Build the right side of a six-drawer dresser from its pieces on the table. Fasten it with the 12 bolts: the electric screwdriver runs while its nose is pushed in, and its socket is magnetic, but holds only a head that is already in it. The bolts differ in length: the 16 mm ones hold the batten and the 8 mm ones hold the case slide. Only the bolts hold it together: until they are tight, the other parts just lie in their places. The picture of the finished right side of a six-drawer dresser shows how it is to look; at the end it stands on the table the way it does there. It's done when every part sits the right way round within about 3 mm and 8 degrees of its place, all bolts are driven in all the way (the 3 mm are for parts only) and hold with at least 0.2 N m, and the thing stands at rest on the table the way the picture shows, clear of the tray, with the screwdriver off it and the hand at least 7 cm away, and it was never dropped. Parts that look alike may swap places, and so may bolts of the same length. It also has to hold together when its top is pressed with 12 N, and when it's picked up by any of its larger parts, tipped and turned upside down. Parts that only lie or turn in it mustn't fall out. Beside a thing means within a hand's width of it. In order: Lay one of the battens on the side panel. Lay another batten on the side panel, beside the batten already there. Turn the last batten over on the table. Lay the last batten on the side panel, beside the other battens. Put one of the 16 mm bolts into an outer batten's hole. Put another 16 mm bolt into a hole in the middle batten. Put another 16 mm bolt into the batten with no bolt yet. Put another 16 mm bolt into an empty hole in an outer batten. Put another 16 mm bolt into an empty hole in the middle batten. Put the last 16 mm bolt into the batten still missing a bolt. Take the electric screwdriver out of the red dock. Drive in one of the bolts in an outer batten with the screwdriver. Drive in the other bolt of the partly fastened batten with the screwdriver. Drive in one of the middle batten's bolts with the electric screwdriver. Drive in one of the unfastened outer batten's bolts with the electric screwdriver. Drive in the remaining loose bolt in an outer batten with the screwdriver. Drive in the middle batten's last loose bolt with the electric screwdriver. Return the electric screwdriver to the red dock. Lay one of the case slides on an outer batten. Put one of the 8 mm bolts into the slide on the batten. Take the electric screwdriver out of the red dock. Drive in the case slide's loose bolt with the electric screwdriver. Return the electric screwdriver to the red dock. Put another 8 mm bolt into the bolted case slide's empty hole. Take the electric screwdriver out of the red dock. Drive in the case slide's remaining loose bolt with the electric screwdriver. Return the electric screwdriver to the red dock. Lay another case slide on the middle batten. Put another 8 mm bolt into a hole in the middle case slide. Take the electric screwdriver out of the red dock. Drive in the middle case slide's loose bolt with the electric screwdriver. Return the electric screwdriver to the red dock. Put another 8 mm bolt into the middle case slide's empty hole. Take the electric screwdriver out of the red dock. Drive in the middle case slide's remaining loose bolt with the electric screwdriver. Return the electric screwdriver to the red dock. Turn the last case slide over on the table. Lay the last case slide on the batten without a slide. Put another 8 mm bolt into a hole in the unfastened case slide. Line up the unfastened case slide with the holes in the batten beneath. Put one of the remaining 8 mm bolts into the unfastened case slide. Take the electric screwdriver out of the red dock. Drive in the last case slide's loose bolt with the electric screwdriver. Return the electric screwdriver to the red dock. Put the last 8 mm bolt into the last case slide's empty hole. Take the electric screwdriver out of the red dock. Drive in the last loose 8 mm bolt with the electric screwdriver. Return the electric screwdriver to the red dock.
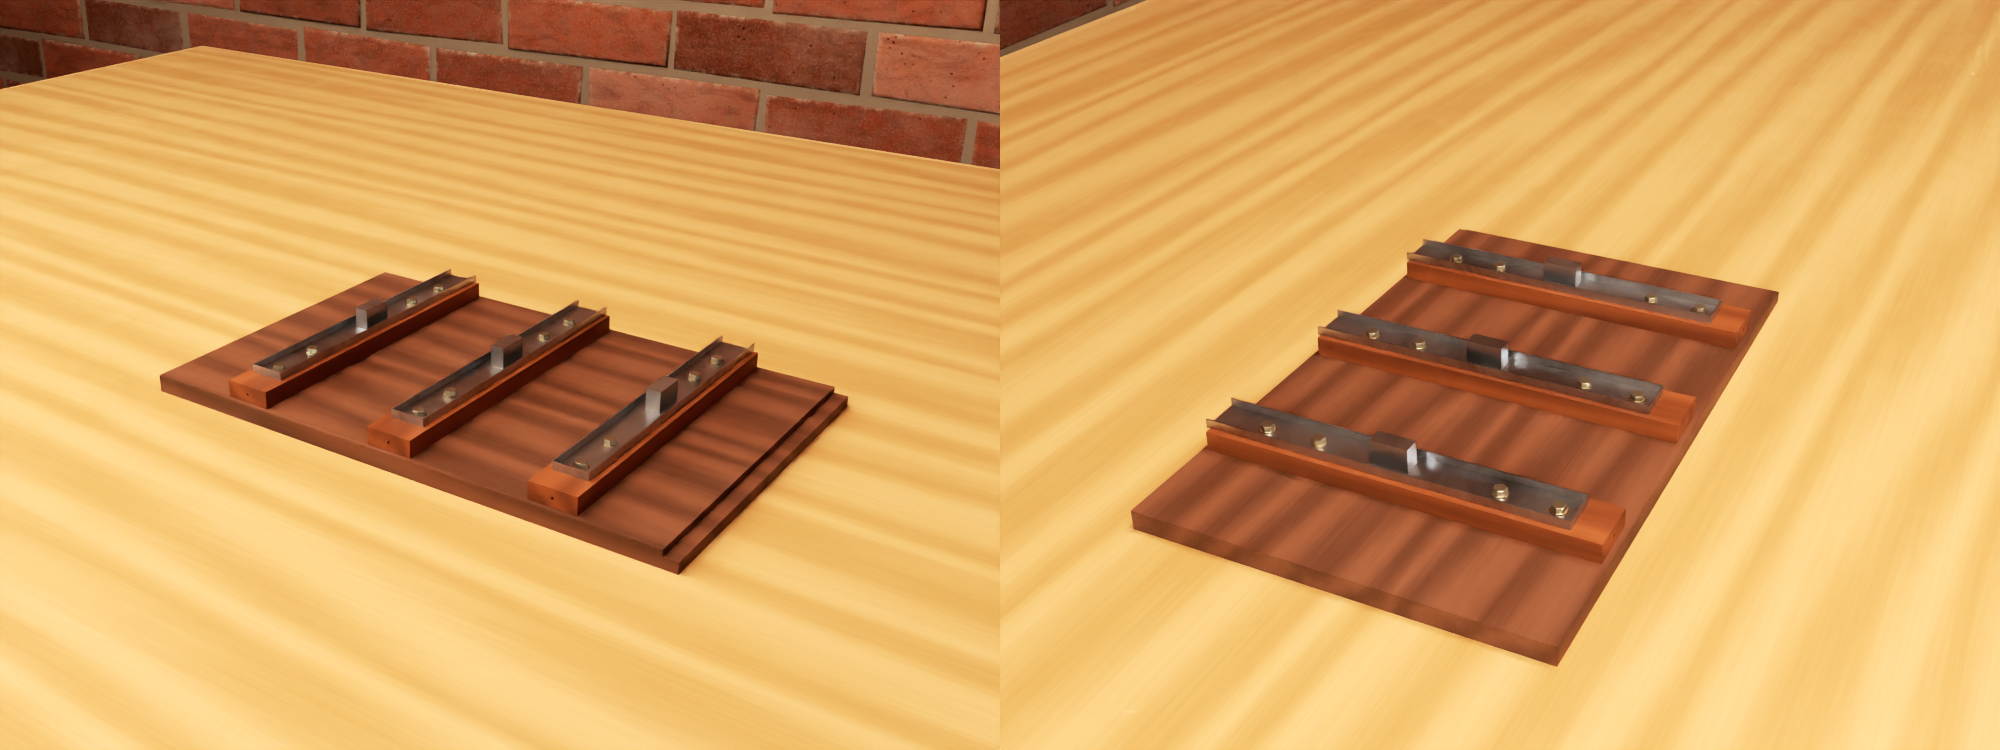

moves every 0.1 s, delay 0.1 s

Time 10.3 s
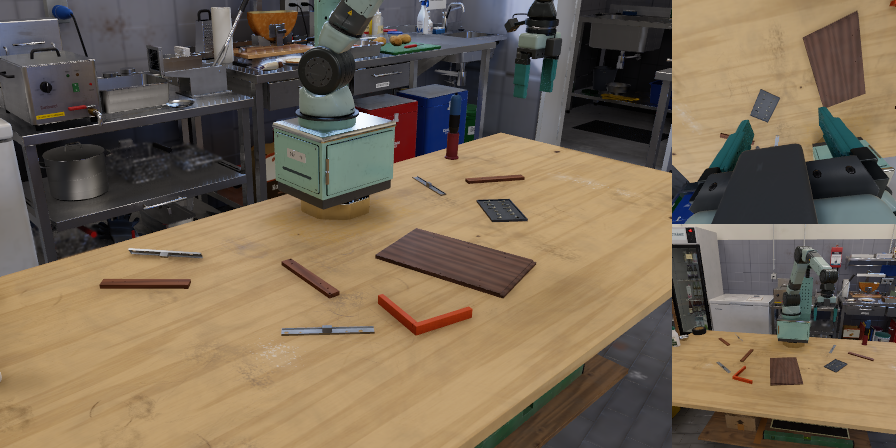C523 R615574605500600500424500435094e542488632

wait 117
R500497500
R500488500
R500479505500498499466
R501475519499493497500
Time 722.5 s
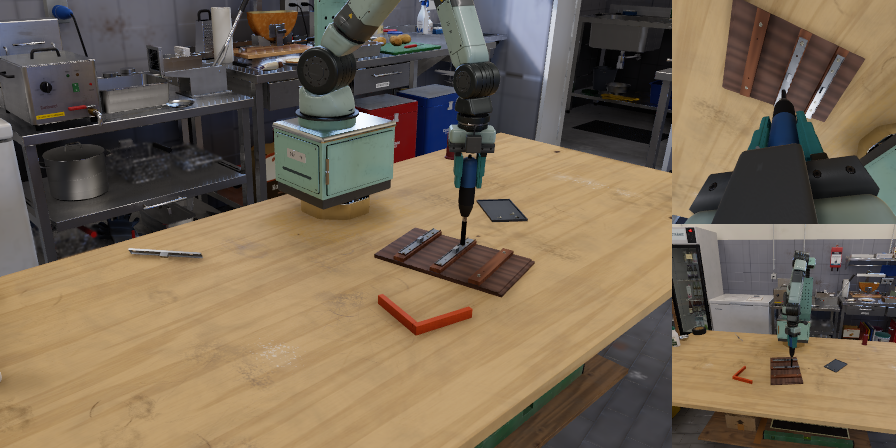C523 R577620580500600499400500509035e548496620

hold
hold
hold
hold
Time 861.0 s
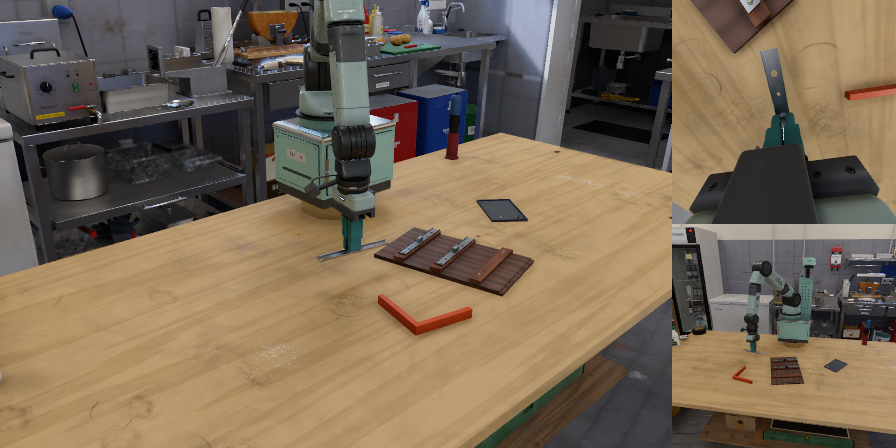C523 R518644549501600500553500415007e508510578

R551500499500491500500
R552500500499491499500
R550500502500491500500
R553500503500491500500
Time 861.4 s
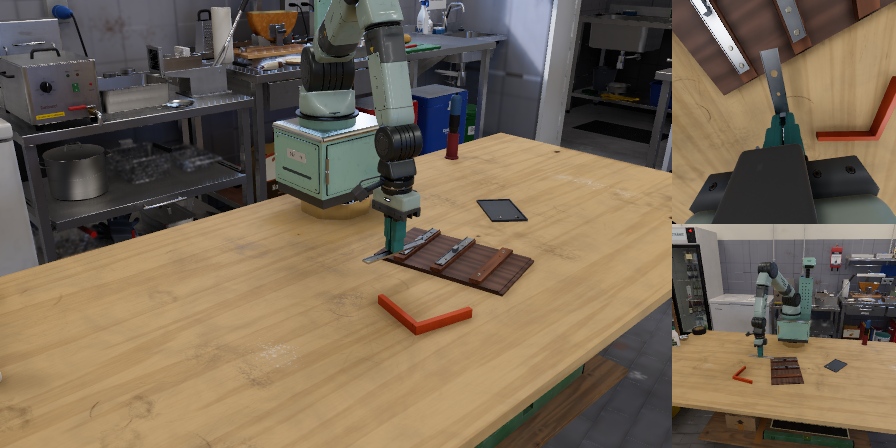C523 R540644550500600500565500424007e522512580

R553500503500492500500
R555500505500492500500
R553500508500493500500
R554501511500493499500
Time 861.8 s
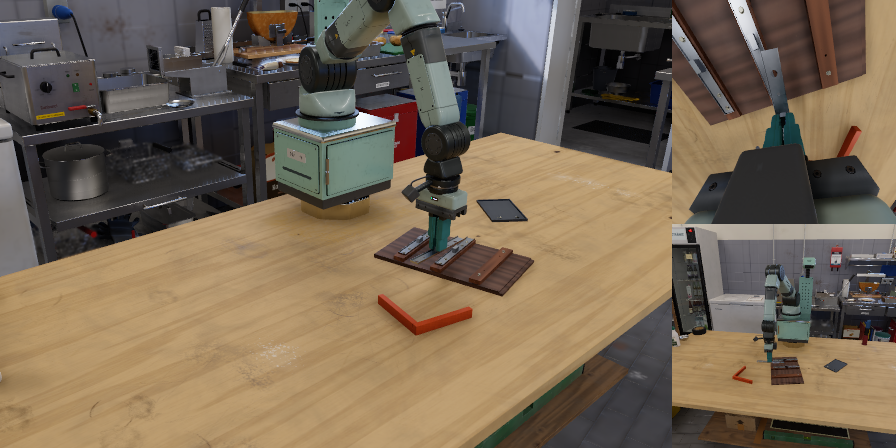C523 R563644552500600501573501432007e536515583

R552503513500493499500
R548505513500493500500
R541509511500494500500
R531512508499496499500
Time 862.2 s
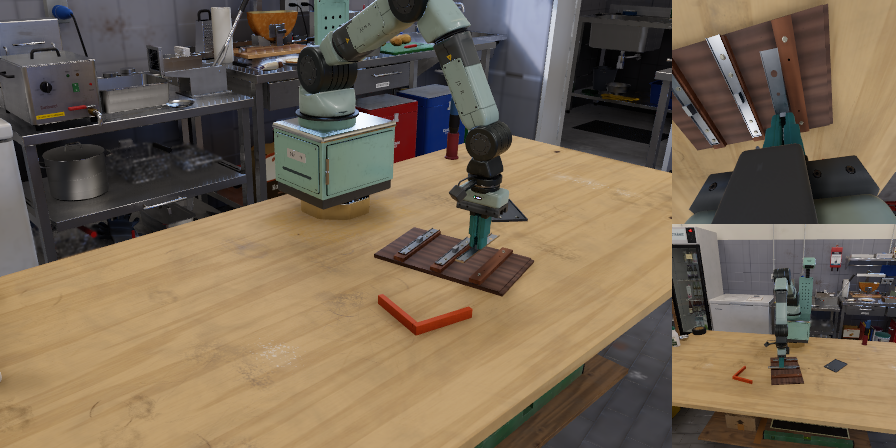C523 R584647557500600501580501440007e548521587

R520513506499497499500
R511513503
R504512502
R501509501
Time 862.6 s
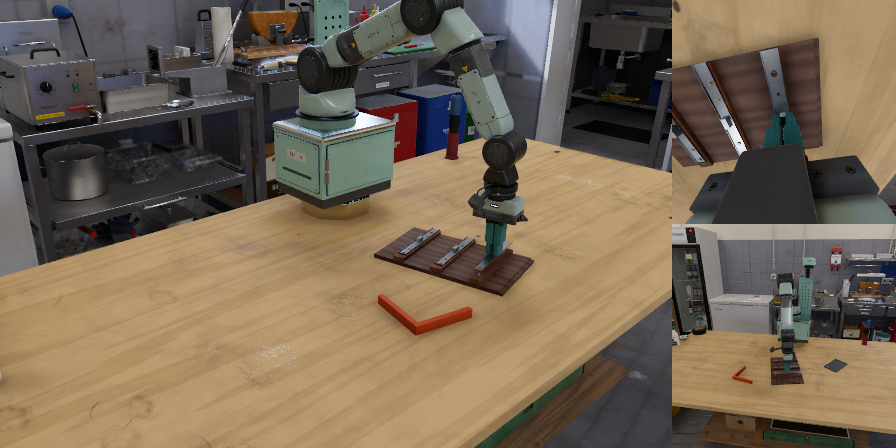C523 R590652559501600500581499442007e552526587

R500505501
hold
hold
hold
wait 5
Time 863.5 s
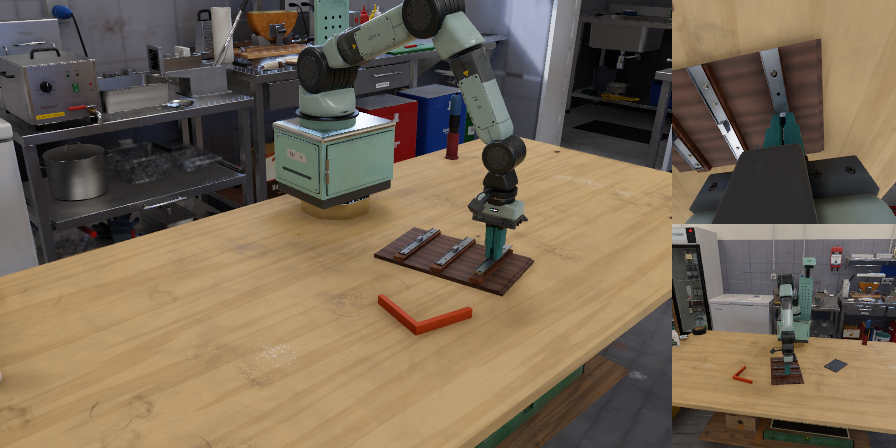C523 R590654560501600500581499442007e553527587

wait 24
R500500500501500501500
R500501500
R500502500501500500500
R500502500
hold
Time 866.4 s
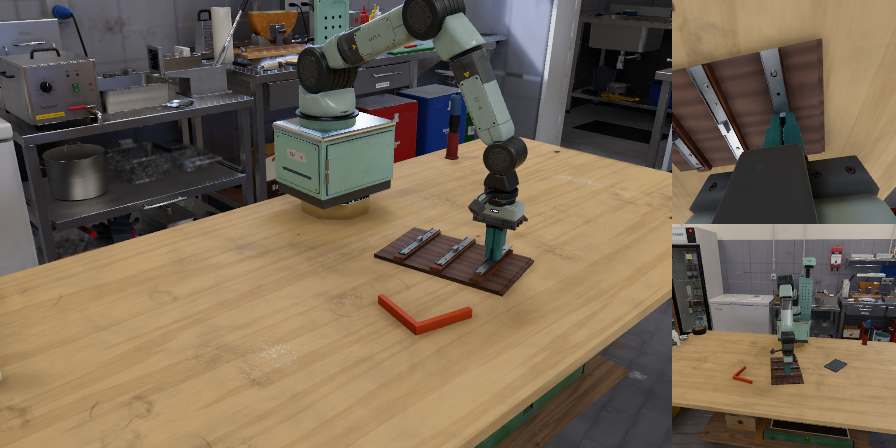C523 R590654560500600501581501442007e553528586

R500501500
R500501500
R500501500
R500501500
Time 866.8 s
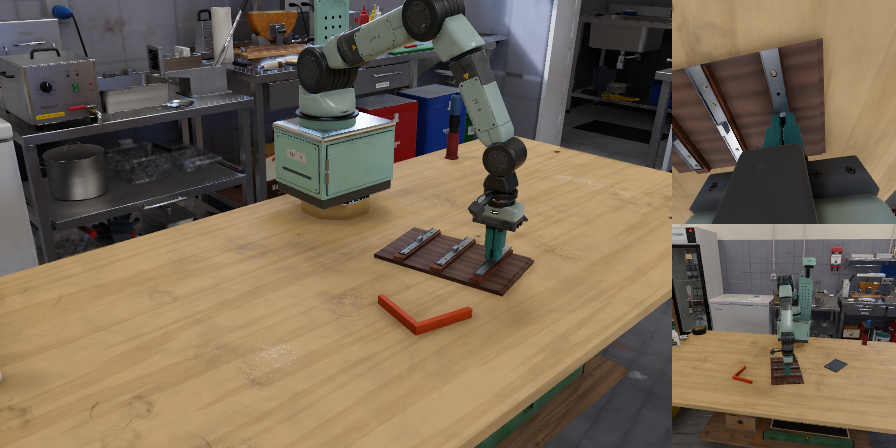C523 R590655560500600501581501442007e553529586

R500501500
R500501500
R500501500
R500501500
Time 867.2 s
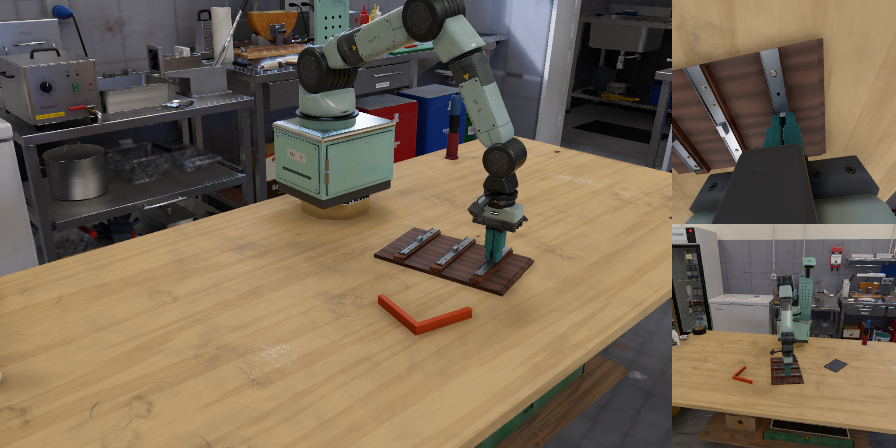C523 R590655560500600501581501442007e553529586

R500501500
R500501500
R500501500
R500502500
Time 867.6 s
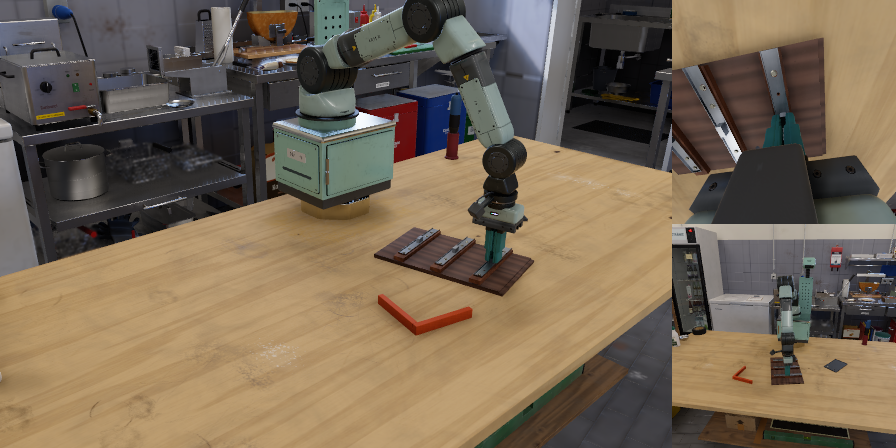C523 R590655560500600501581501442007e553529586

hold
R500501500
hold
hold
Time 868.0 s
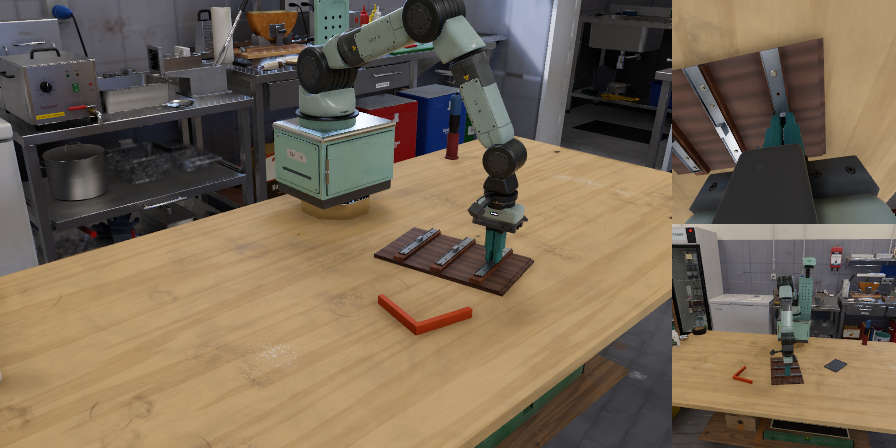C523 R590655560500600501581501442007e553529586

hold
hold
hold
R500501500500498500500
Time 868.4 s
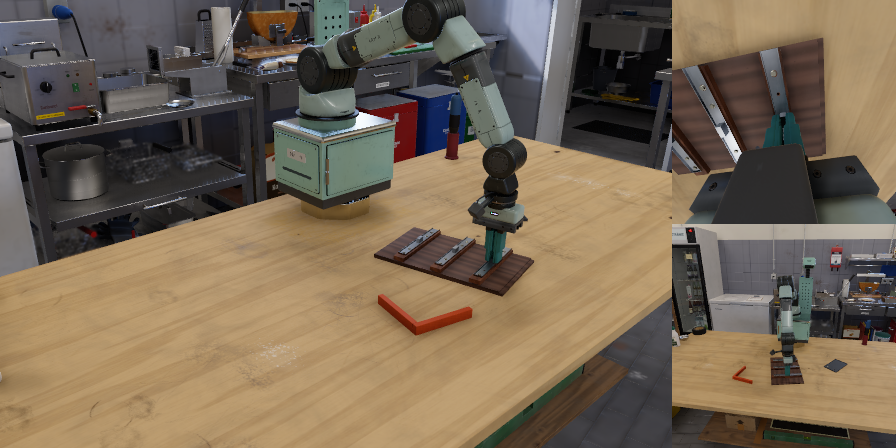C523 R590655560500600501581501442007e553529586

R500501500500497500500
R500501500500497500500
R500501500
R500501500500502500500
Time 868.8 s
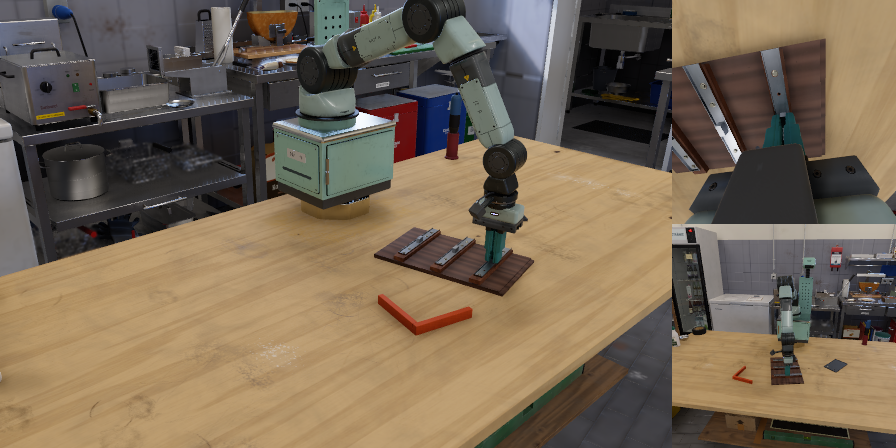C523 R590656560500600501583501444007e553529586

R500501500500505500500
R500501501500505500500
R500501501500502500500
R500501500500498500500
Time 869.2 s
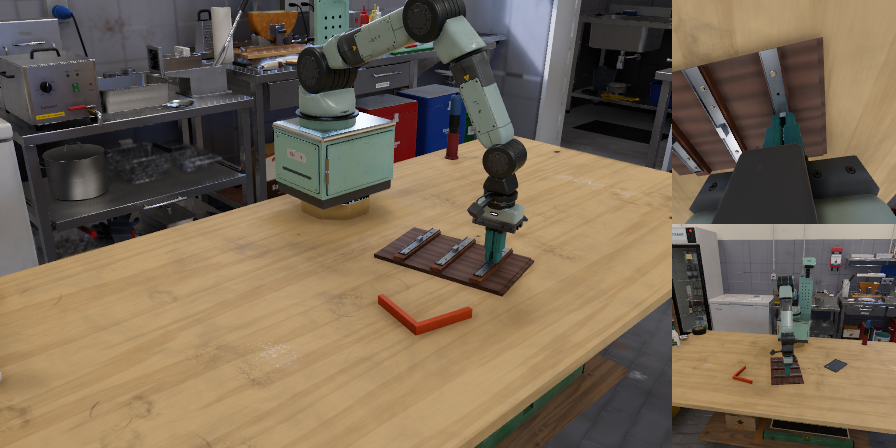C523 R590656560500600501580501440007e553529586

R500501500500495500500
R500501500500496500500
hold
R500502500500502500500
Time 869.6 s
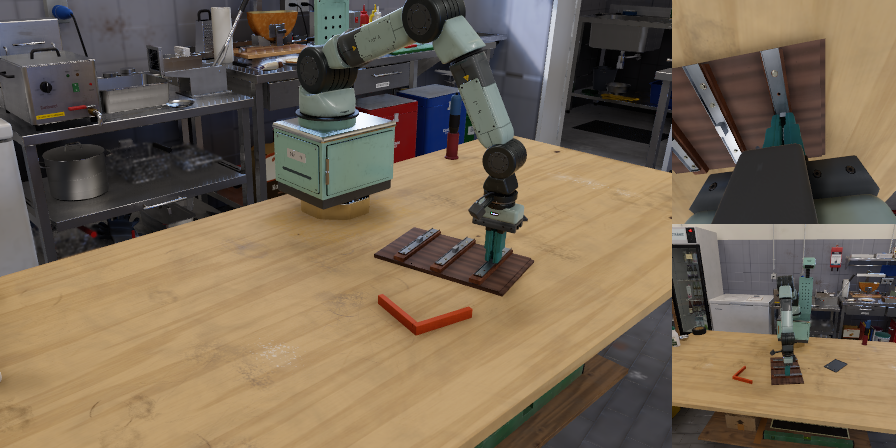C523 R590656560500600501582501443007e553529586

R500501499500505500500
R499501499500504500500
hold
R499501499500498500500
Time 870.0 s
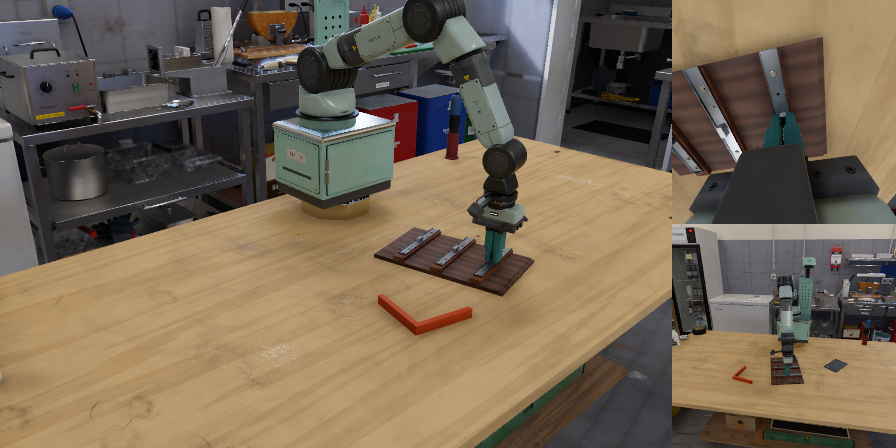C523 R590656560500600501580501440007e553529586

R500501500500496500500
R500501500500496500500
R500501500500498500500
R500501500500501500500
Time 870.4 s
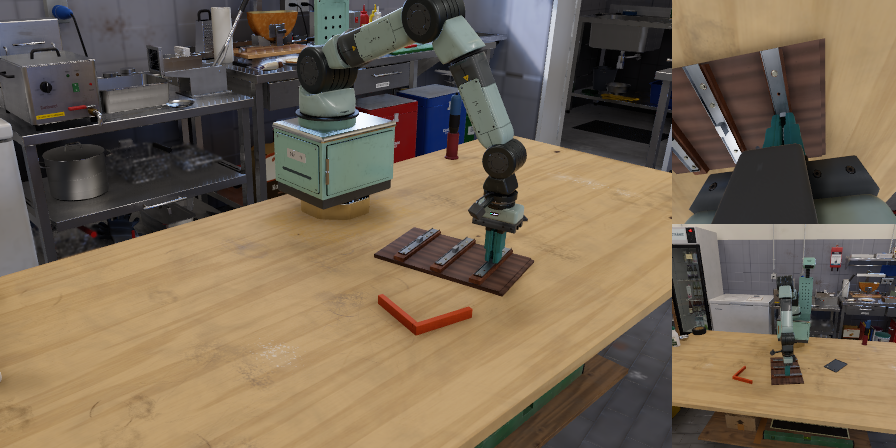C523 R590656560500600501582501443007e553529586

R500501500500503500500
hold
R500501500500500500500
hold
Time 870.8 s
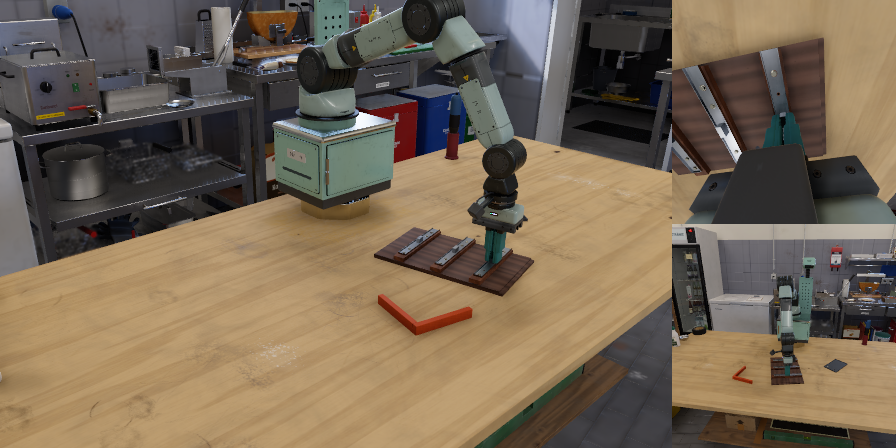C523 R590656560500600501581501442007e553529586

hold
hold
hold
Re483505483
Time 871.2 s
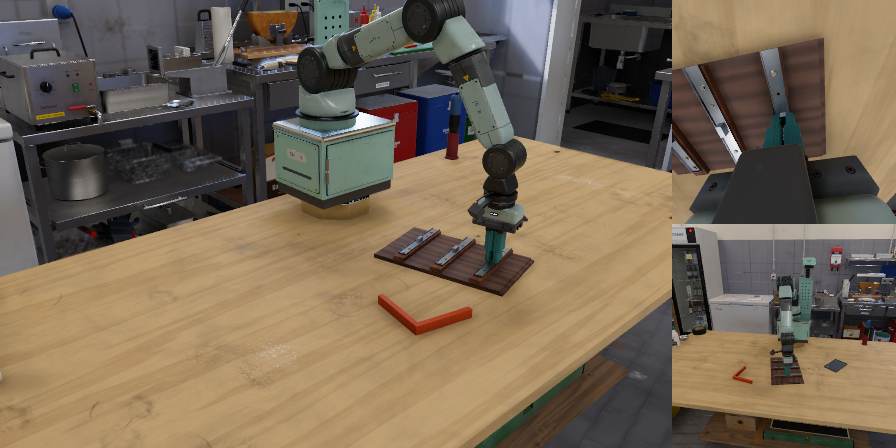C523 R590656560500600501581501442007e553529586

hold
R500500500
R500500500500500500514
R500500500500500500503
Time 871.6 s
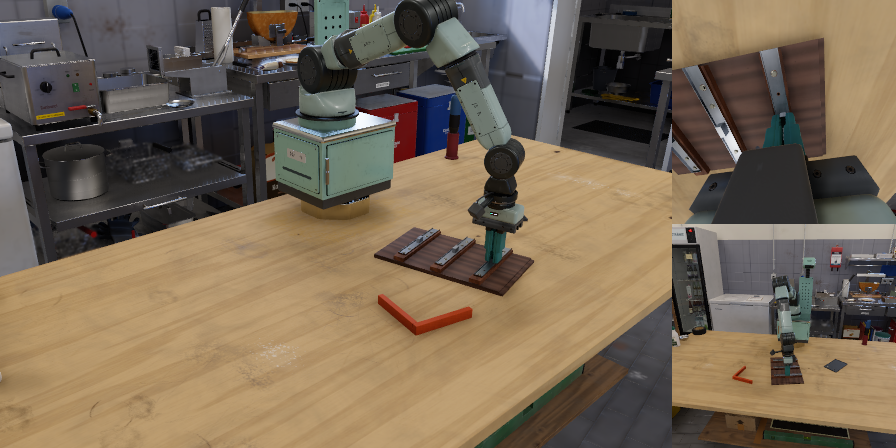C523 R590656560500600501581501442007e548530582

hold
R500499500
R500498500
R501498500
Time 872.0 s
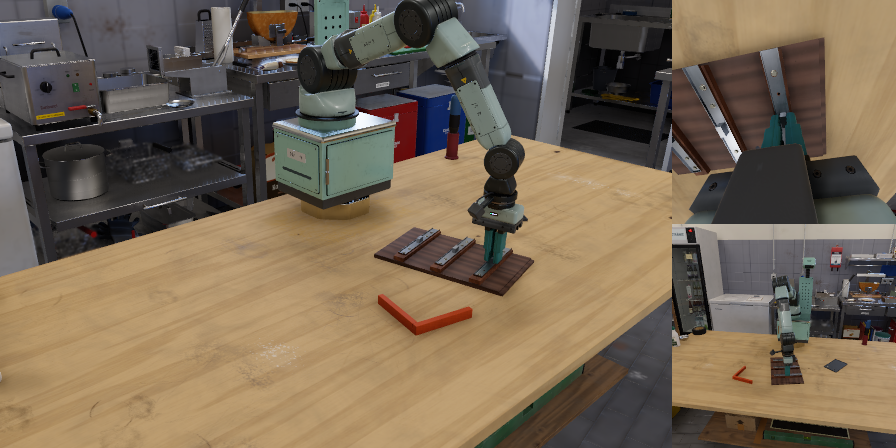C523 R590655560500600501581501442010e548530582

R501499500500500500520
hold
hold
hold
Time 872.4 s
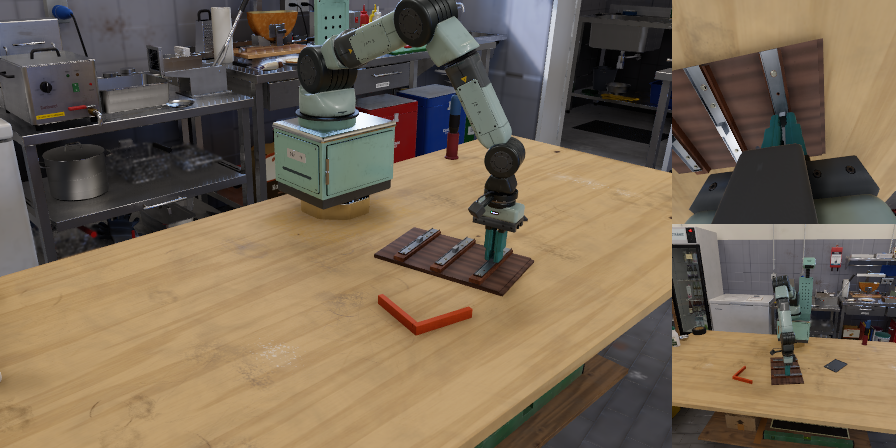C523 R590655560500600501581501442022e548530582

hold
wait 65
R500498500
R500491501
R500483504500501501470
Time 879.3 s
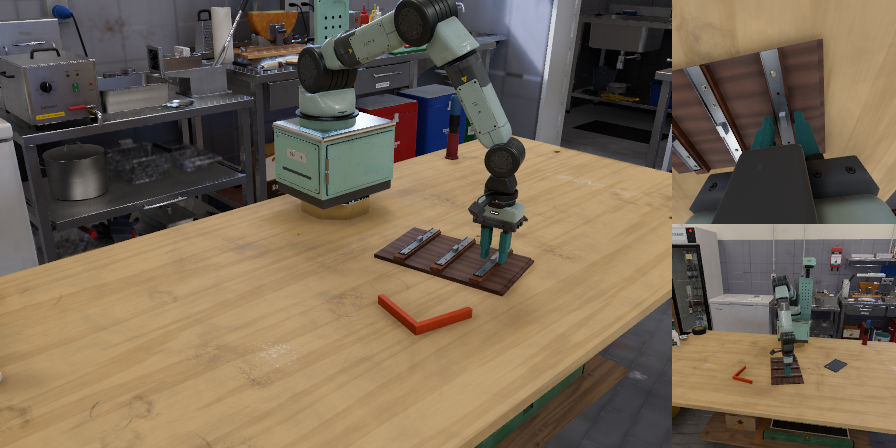C523 R590654560500600501581501442030e548529582

R505479518500503505500
R511480533500505509500
R514485543499507511500
R513492548498508513500
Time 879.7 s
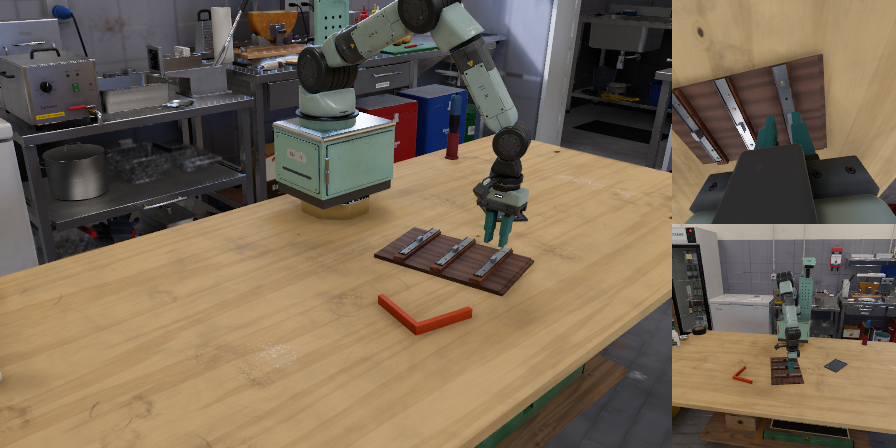C523 R592647567494600501579506439016e552523589

R511497549496508513500
R510499548495508513500
R511499549493508513500
R511499548491508513500
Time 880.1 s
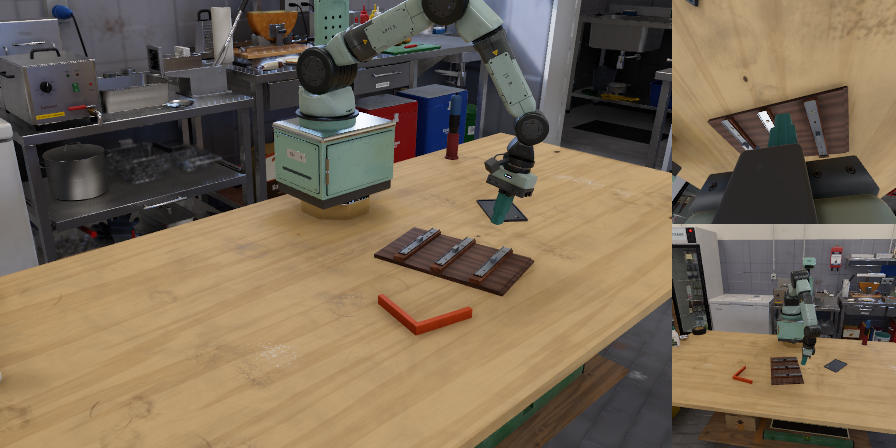C523 R598644591472596497567517427000e569523611

R512500546490507512500
R514502545488507512500
R515504544486507511500
R515506544485506509500
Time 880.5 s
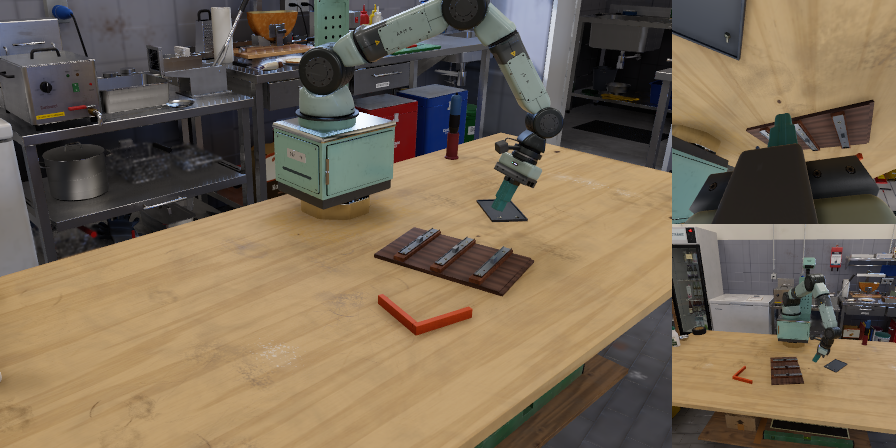C523 R604645611455588485555514418000e581531631

R512510538486505507500
R510514533487503506500
R507516523491502504500
R505517515495501502500
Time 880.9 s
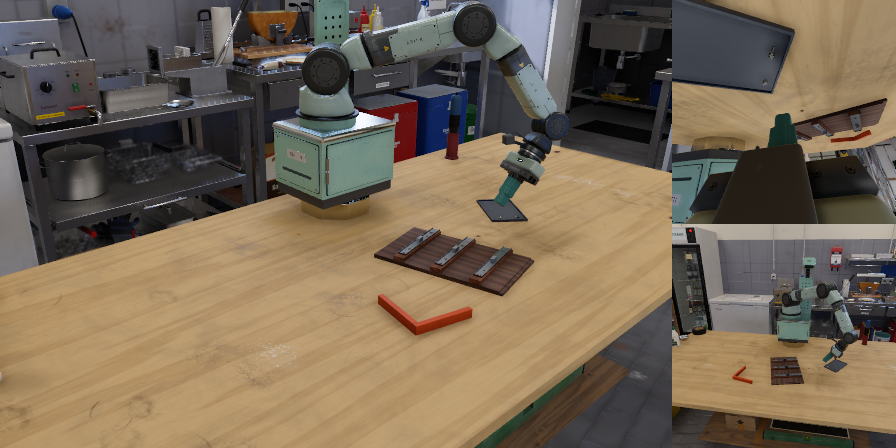C523 R609649627445578471549502413000e587544647

R502515506497501501500
R501512503
R500507500
hold
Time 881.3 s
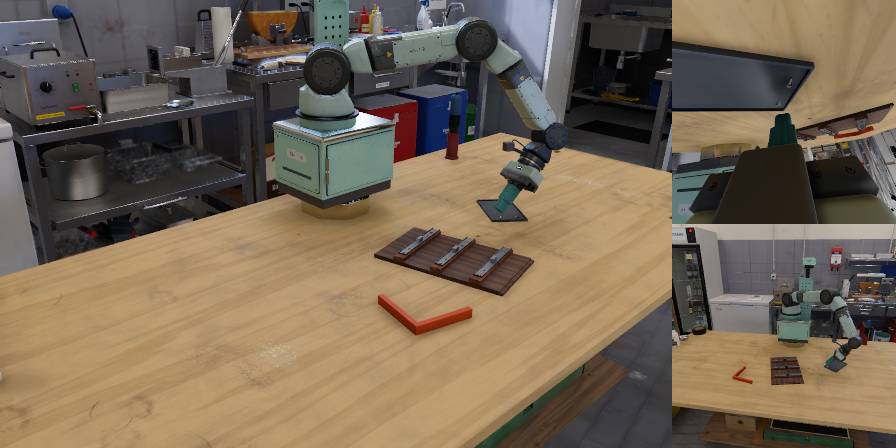C523 R610655629443576469547499412000e588550649

hold
hold
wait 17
R500501500
R499503501
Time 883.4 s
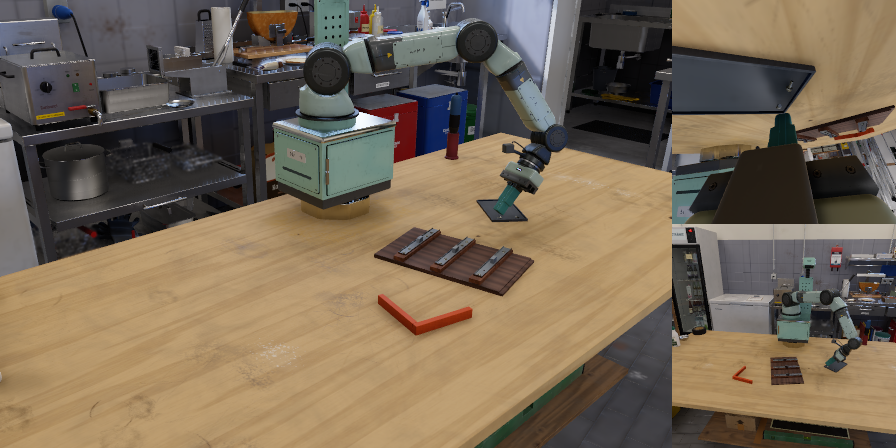C523 R610655629444577469548500412000e588550649

R498504502
R498504501
R499504500
hold
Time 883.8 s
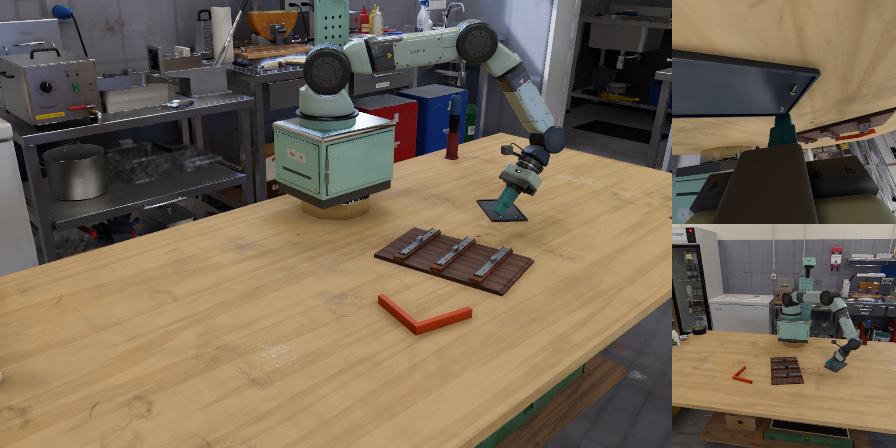C523 R609657630444577469548500412000e589551649

hold
R501500501
R503500502
R503500503
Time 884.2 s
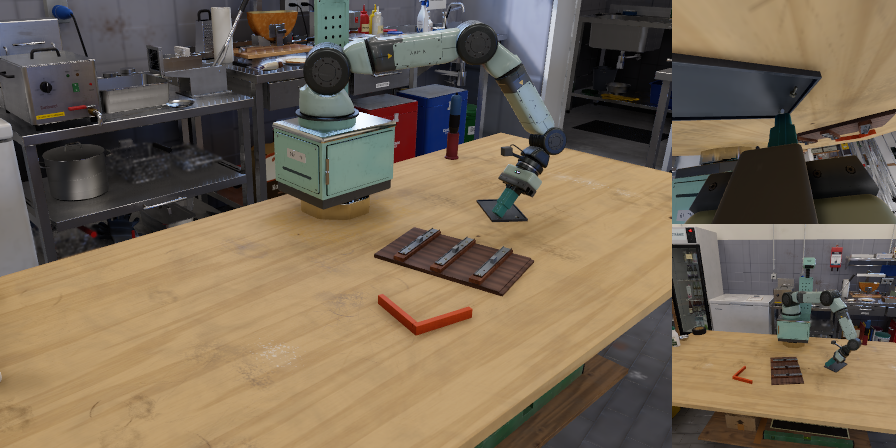C523 R609658630444577469548500412000e589551649

R502500502
R502500502
R502500502
R501500501501500500500
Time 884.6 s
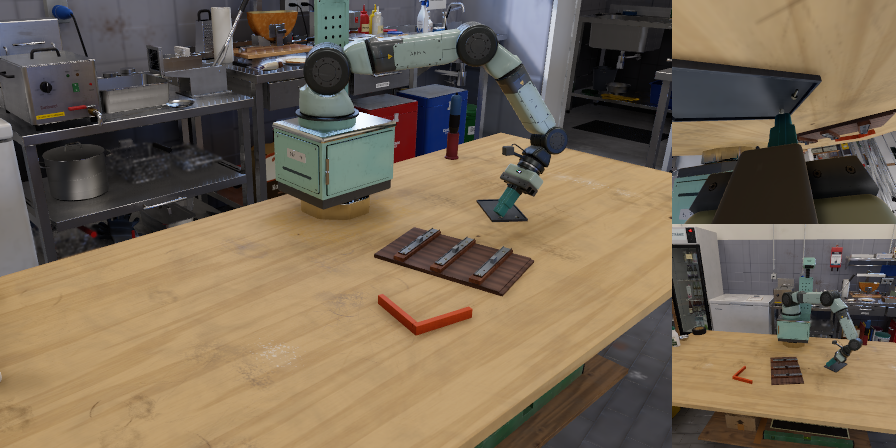C523 R610657631444577469548500412000e589552650

hold
hold
hold
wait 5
R500498499
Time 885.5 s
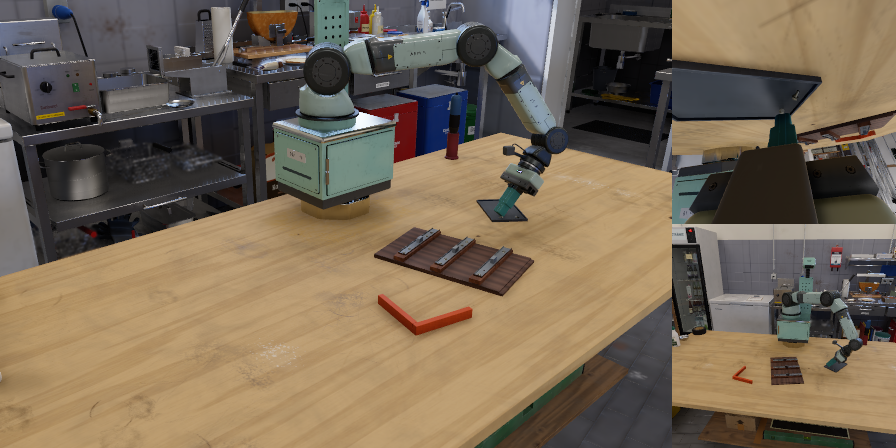C523 R610657631444577470548500412000e589552649

R500495499500500500540
R500491500500500500540
R500488500500500500540
R500490500500500500540
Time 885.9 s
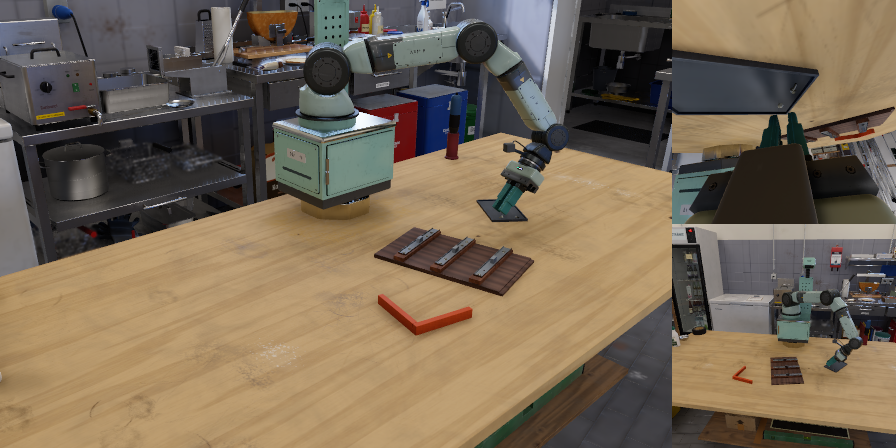C523 R611654631444577470548500412028e588549649

R499495500500500500528
hold
hold
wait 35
R501497500502498501500
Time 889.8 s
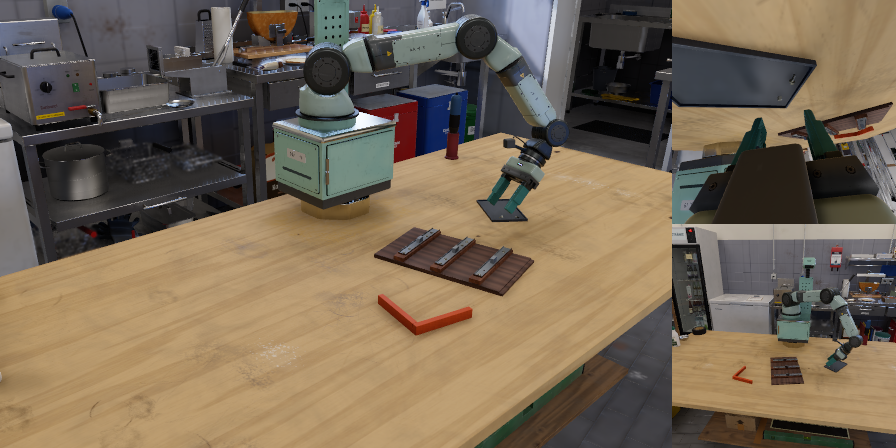C523 R610653631444577470548500412056e588547649

R501493501505494501470
R502493501510487500500
R502496501516481501500
R502498501518477501500
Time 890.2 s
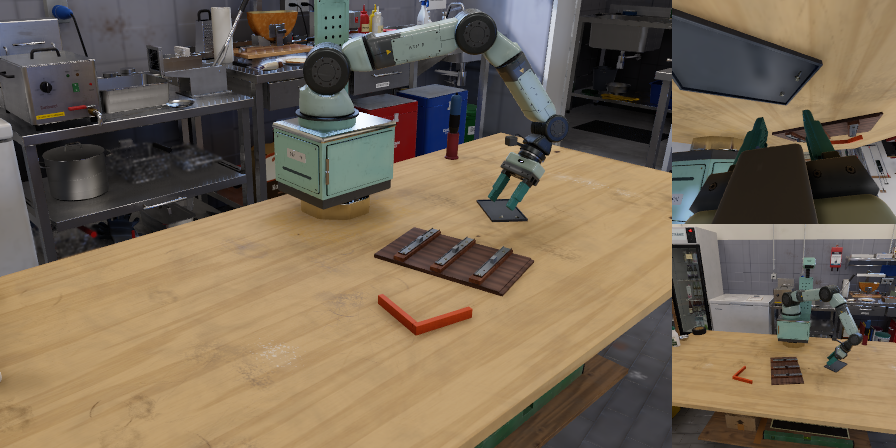C523 R611650631448580472562513423037e587543646

R502500501519476500500
R503501501518475500500
R503501500517474500500
R503501501517473500500
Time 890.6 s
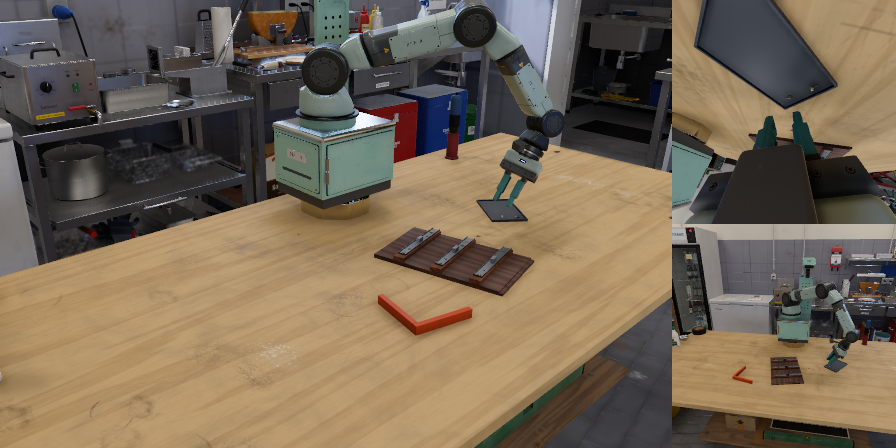C523 R612650632457587476585530458026e584537639

R502501500516473499500
R502501501515473499500
R503501501514473498500
R503501501514472498500
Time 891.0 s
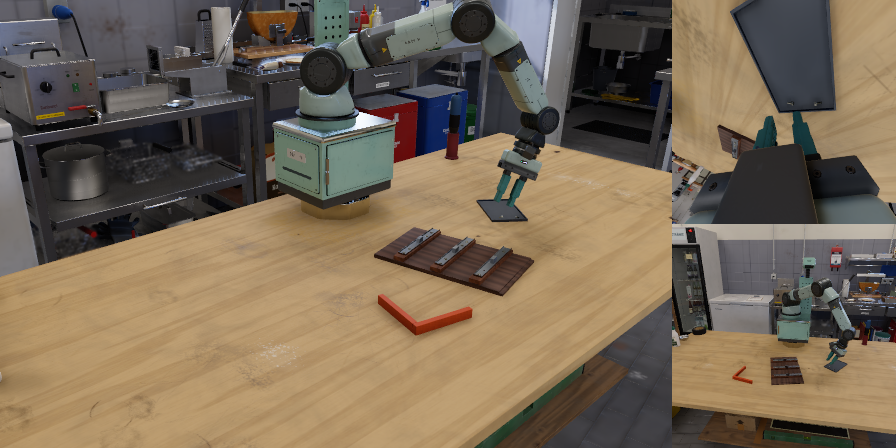C523 R613651632466592481594534498026e582534633

R503500500513472498500
R503500500512472497500
R503501501511471497500
R503501501510471496500
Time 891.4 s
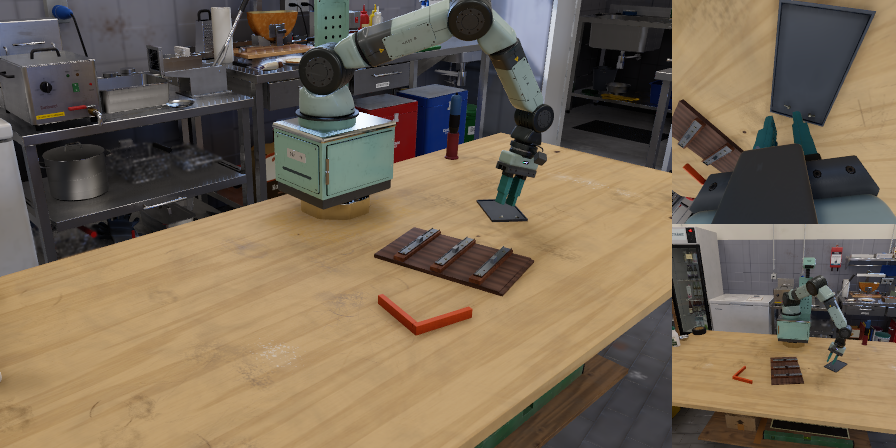C523 R614651632478597487584526548026e579531624

R503501500510471496500
R503500500508471496500
R502500500507471495500
R502500501507470494500
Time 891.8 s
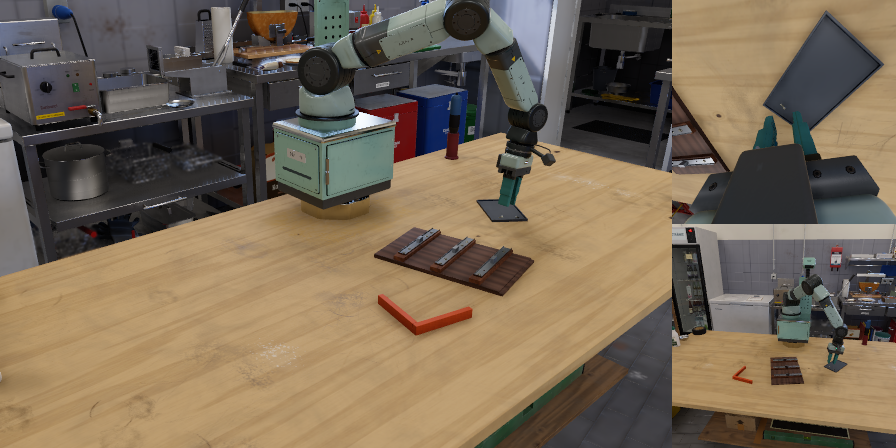C523 R616651633487599491559515579026e576530618

R503500501507471495500
R503501501506471495500
R503503500504474494500
R502507500503478494500
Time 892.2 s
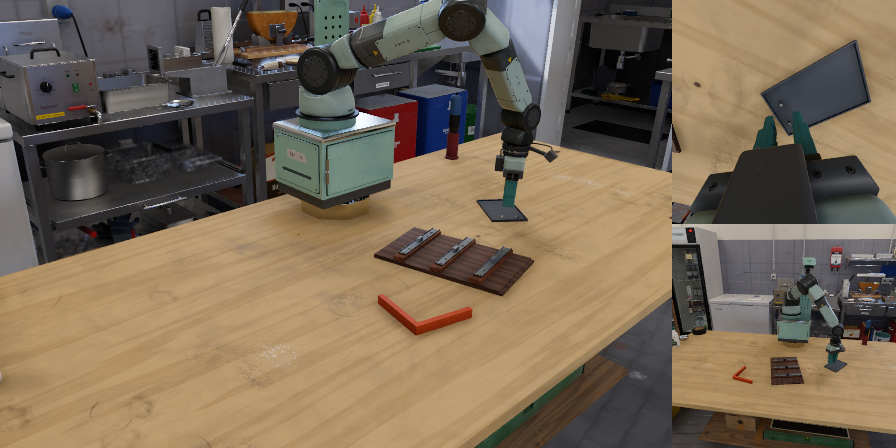C523 R617652633499600498515502599026e572529610

R501511501502483496500
R501513501501490498500
R501512501501496499500
R500507500
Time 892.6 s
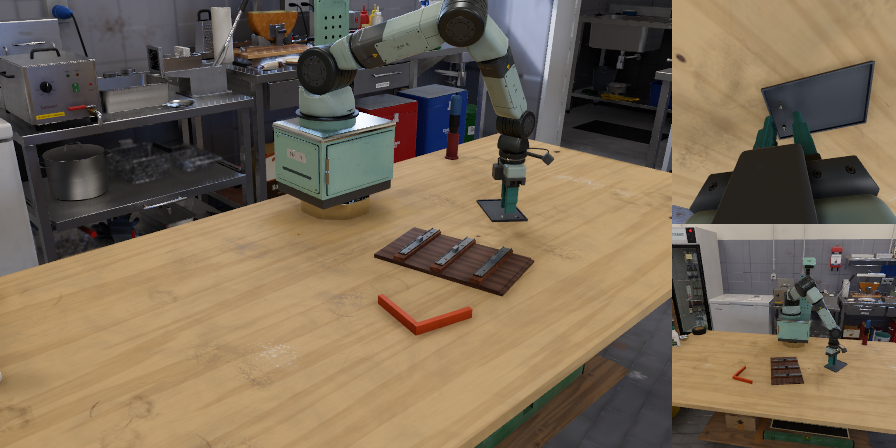C523 R617657633504600500498500600026e573533608

R500503500
hold
R500500500
hold
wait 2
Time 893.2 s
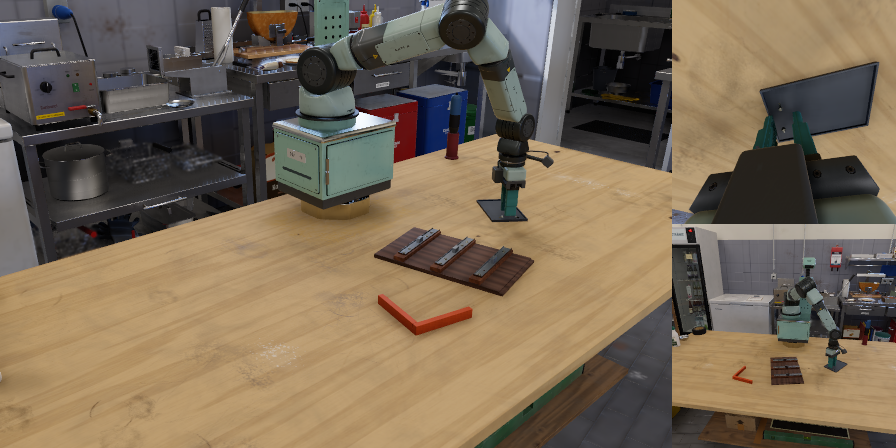C523 R617658633504600501498499600026e573533608

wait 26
R500500500500500500485
hold
hold
hold
hold
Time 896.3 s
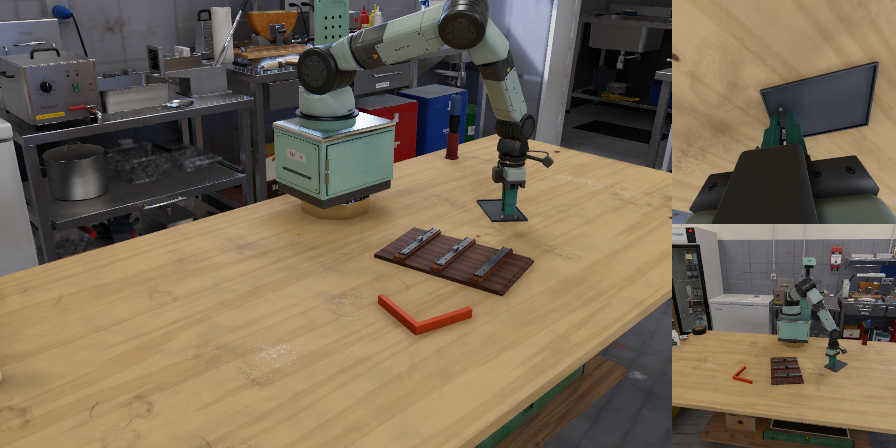C523 R617658633504600501498499600011e573533608

R500501499499499500500
R499504498499496500500
R499506499500496500500
R499507500500498500500
R500506500500499500500
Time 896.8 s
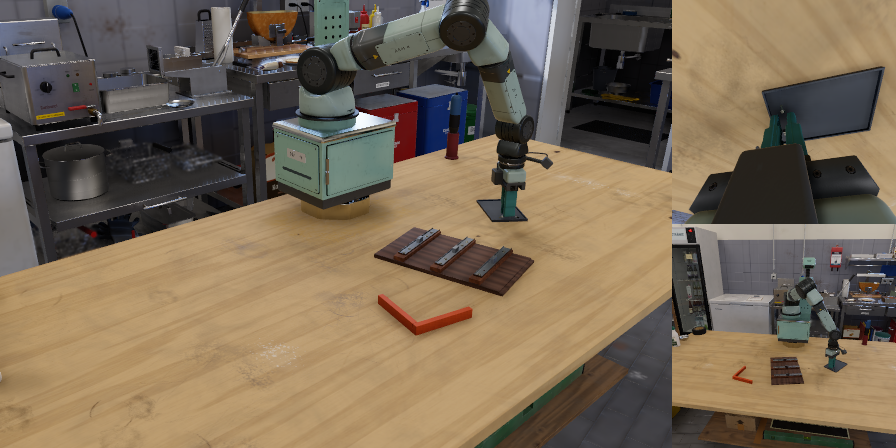C523 R617659633504600500494500600011e574535608

hold
hold
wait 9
R500500500500500500496
hold
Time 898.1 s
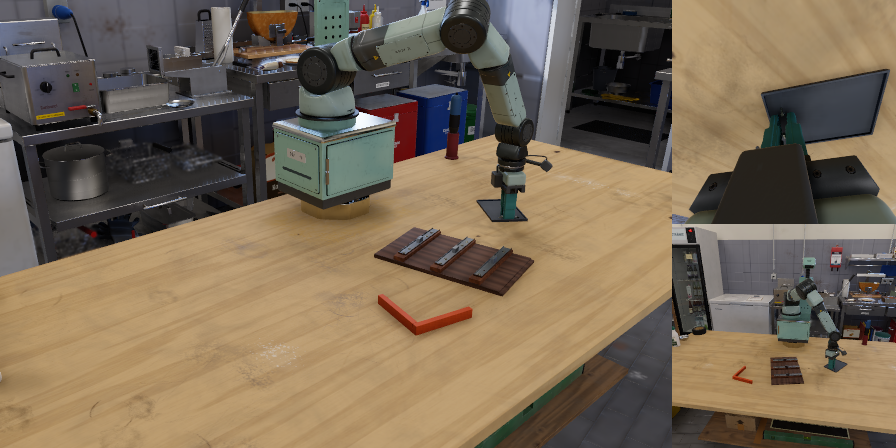C523 R617661633504600500494500600011e574536608

hold
R500500500500500500497
hold
hold
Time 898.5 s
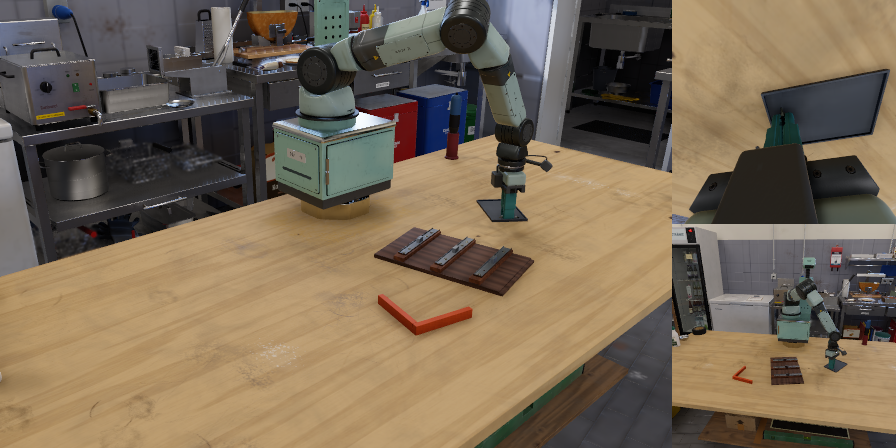C523 R617661633504600500494500600005e574536608

R500500500500500500504
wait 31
R500495499
R500486498499501500500
R498479492496505498500
R495477483492512496500
R493480475488518494500
